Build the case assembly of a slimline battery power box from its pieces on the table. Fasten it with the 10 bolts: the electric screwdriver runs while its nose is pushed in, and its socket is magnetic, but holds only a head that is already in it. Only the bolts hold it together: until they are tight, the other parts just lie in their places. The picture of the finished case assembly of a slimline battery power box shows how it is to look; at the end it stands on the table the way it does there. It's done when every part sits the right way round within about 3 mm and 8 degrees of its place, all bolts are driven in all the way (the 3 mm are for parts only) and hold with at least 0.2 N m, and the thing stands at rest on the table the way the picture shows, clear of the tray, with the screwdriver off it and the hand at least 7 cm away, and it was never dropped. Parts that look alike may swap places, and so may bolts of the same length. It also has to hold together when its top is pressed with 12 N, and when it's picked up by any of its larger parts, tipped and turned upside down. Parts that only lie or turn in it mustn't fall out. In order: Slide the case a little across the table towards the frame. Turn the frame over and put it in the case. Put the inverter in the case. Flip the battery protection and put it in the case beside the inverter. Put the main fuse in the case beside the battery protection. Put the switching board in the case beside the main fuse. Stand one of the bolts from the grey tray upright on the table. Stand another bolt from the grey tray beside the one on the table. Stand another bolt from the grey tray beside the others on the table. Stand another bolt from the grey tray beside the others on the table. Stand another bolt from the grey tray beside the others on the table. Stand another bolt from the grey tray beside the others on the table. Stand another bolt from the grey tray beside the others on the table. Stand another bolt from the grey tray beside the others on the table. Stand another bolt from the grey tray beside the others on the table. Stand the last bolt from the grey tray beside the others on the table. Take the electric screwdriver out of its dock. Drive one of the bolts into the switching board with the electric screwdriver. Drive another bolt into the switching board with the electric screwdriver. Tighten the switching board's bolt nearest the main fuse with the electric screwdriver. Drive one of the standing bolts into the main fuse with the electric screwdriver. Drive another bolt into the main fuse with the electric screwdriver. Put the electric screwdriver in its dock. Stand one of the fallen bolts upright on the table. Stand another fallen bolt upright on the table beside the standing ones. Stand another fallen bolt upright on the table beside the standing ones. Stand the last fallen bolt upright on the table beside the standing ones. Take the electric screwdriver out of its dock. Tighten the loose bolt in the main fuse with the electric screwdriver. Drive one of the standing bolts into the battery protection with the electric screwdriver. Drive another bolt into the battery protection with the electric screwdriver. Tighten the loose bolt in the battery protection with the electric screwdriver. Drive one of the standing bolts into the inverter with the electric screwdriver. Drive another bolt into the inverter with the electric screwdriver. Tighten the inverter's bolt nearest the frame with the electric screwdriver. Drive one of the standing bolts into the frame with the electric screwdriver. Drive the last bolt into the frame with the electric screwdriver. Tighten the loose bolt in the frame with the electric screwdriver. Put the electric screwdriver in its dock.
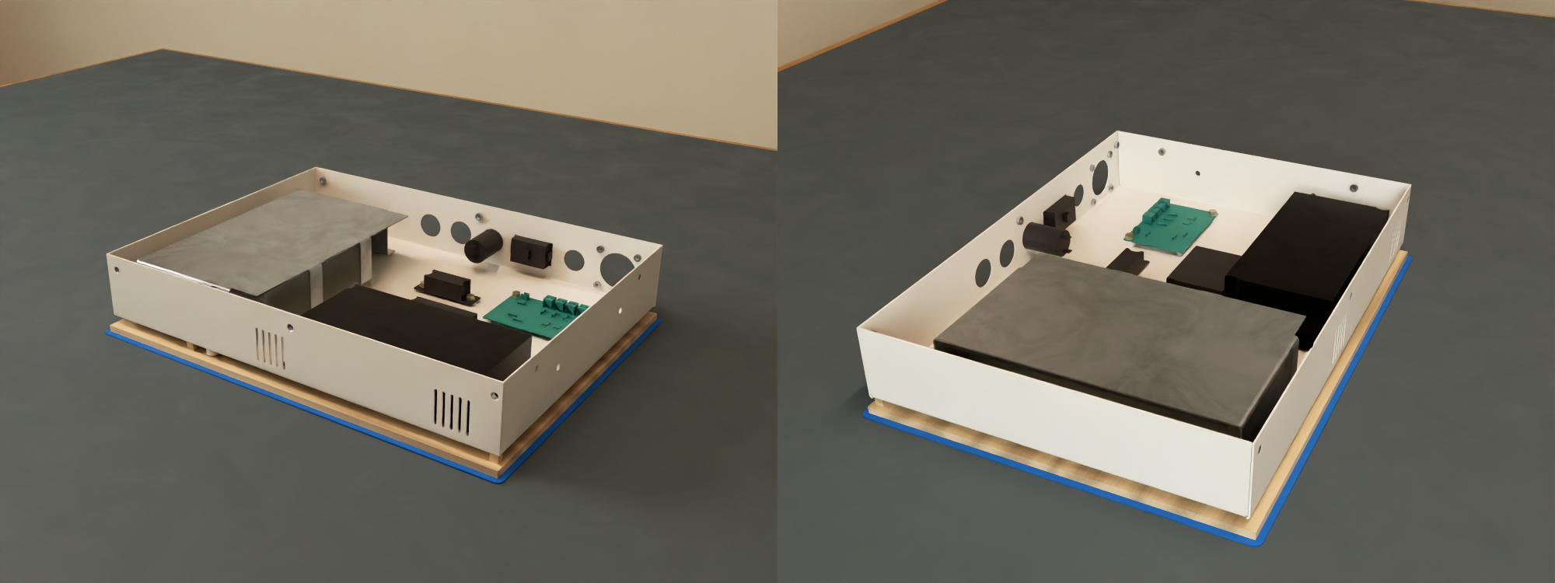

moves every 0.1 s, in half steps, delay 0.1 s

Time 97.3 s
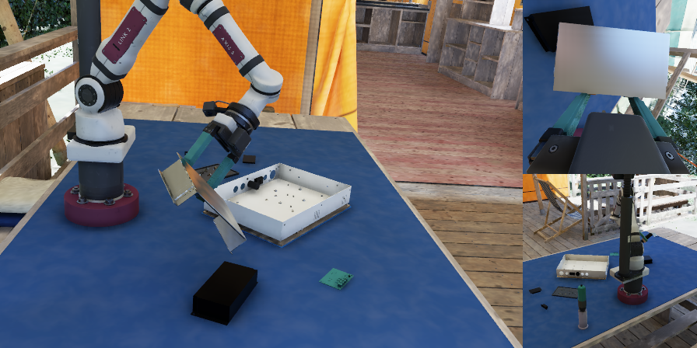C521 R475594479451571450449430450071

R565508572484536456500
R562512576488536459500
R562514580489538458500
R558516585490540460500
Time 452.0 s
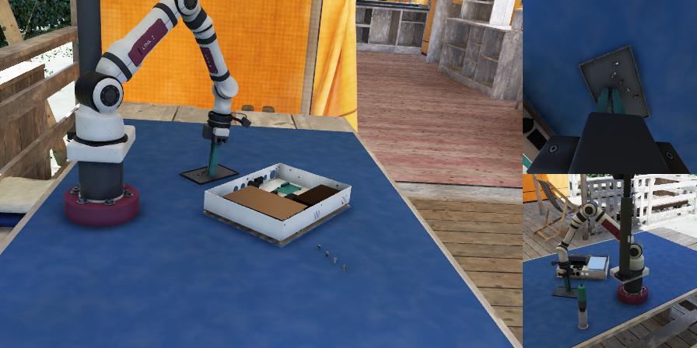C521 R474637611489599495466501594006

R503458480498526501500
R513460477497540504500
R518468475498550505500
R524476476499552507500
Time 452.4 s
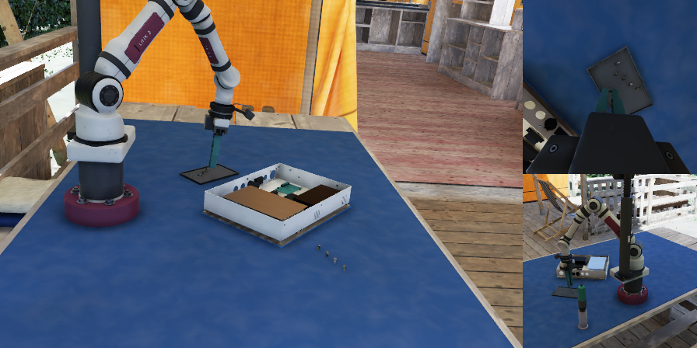C521 R476629607488599497485501599006

R526480477497554508500
R527484479497554506500
R528486481497554506500
R528486481497554506500
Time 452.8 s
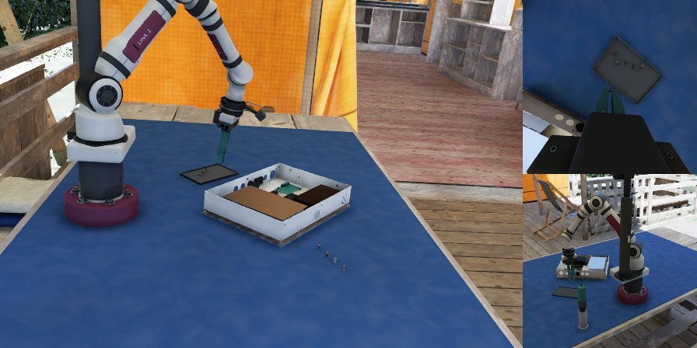C521 R481624602482598502525503597006

R528488481497554508500
R531490482497554508500
R531492482497554508500
R530492480496552509500
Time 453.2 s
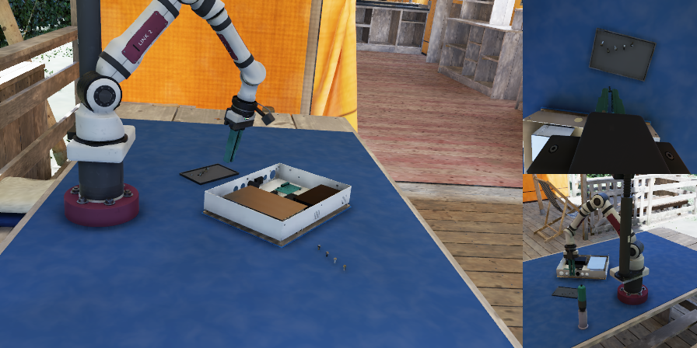C521 R489621597478597510566507574006

R530492480497552511500
R530494480498554510500
R530494480498554510500
R532494479498552510500
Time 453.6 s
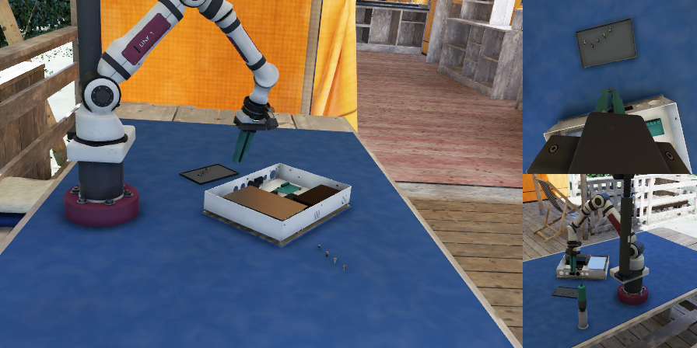C521 R495620593476596516588514546006

R531494477498552510500
R533496476498552513500
R533496476498554514500
R533496476500554513500
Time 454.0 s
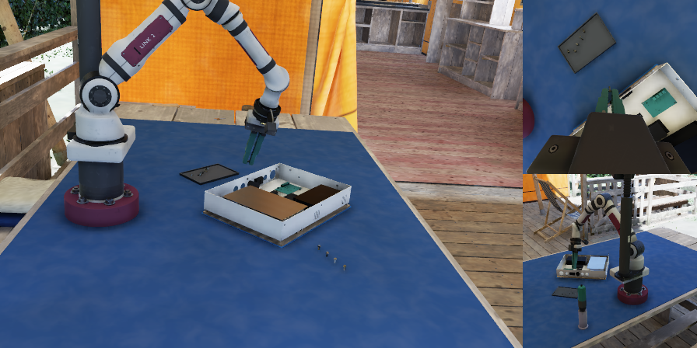C521 R502619587476594525597523507006

R533496476500552513500
R534496473500552513500
R533498472500552513500
R531498473501552515500
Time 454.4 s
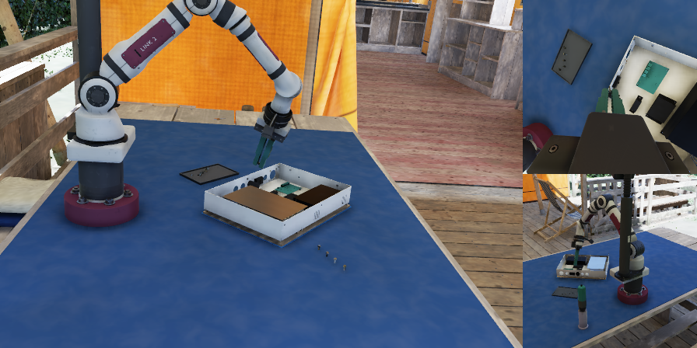C521 R509618582478591535589533469006

R528498472502552517500
R529498469502550517500
R531498468504550516500
R530498466504552516500
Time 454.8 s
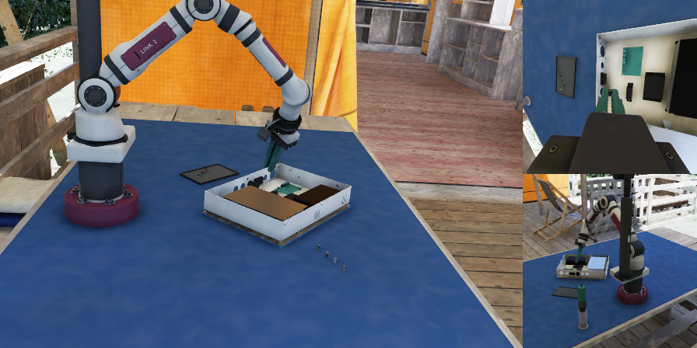C521 R515617575483588544565544438006

R530498466505552518500
R529498465506550520500
R529498465506550520500
R530500462506550520500
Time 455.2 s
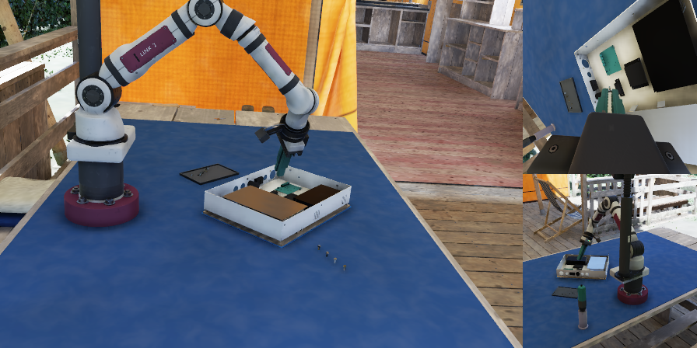C521 R521617567489584552530553421006

R529500460507550519500
R526500459507550519500
R525502458508550520500
R527502457511548521500
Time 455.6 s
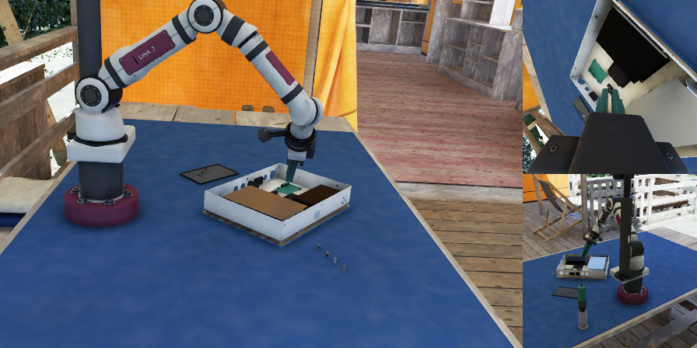C521 R527617559499581559490559420006

R529502456513548520500
R528500454513548520500
R527500452513548520500
R525502453514548522500
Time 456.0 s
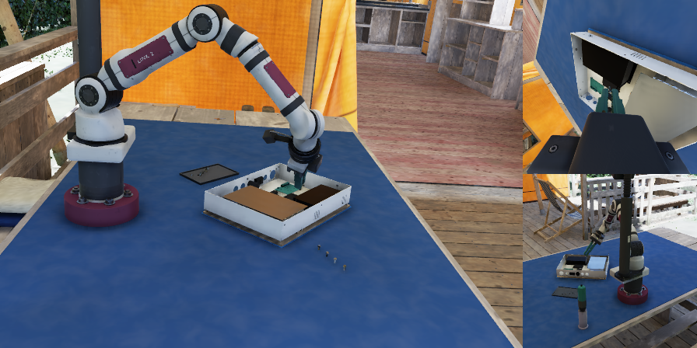C521 R533617550509575565452561436006

R525502453516548521500
R524502451517548520500
R523504449517548520500
R522506448520546521500
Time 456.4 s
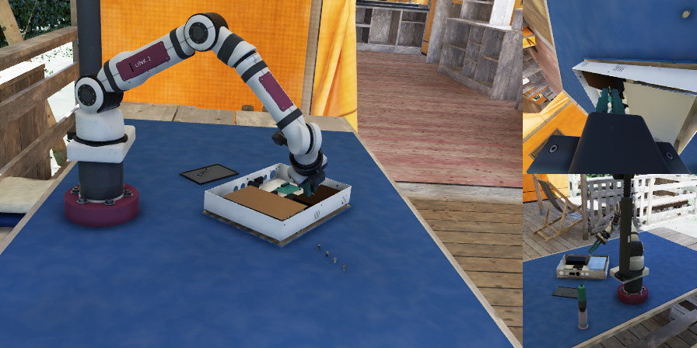C521 R538617539521570568424556467006

R522506448522546520500
R522506448522546520500
R521508446522544520500
R521508441524544519500
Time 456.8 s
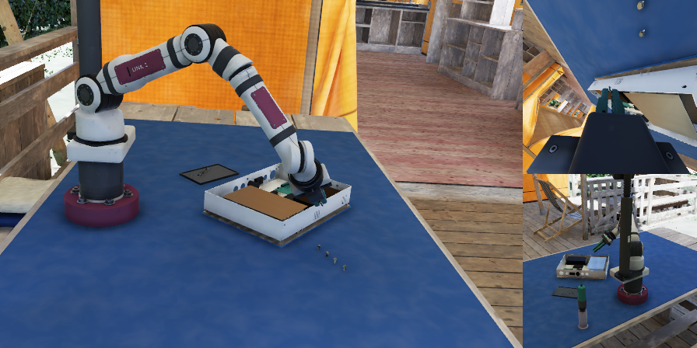C521 R543618528534563569410544504006

R519510441526544520500
R519512438528544519500
R519512438527544517500
R519512436529544516500
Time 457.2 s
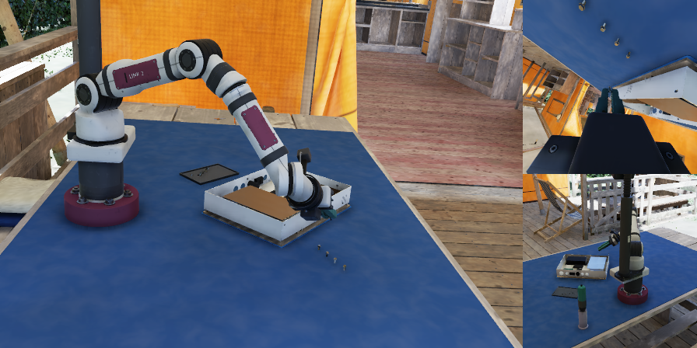C521 R547620515548556568412525541006

R518516432532542517500
R521520428532540515500
R522524425532542515500
R524532424532540515500
